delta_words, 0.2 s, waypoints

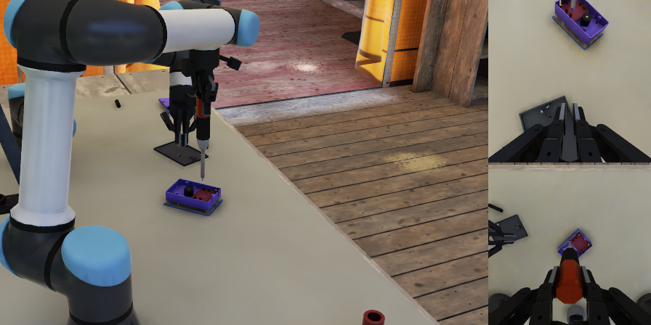R -77 606 1509, 0 100 0, 41 0 -91, 32. L -151 797 1714, 3 86 -51, -91 -19 -37, 10. Camera 876, 2 45 89, 100 -4 0

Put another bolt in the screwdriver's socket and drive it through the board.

R up 1 close 10 L left 6 down 2 away 12 tipaway 8 ccw 3 tipleft 2 close 1
